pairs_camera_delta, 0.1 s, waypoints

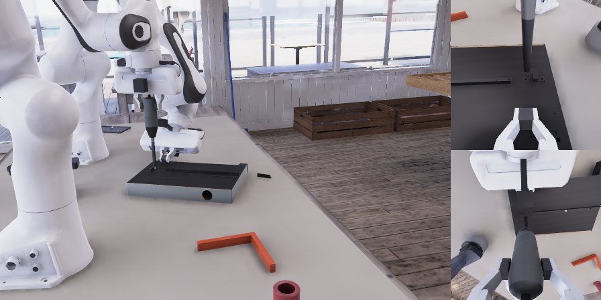R -217 -130 1198, 3 95 31, 94 7 -33, 38. L -191 25 1313, -22 79 -57, -96 -6 29, 0. Camera 486, -4 -95 -31

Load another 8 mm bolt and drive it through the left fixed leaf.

R: position x=+2 y=+1 z=+5 grip=-38 | L: position x=+1 y=+3 z=+2 grip=+3
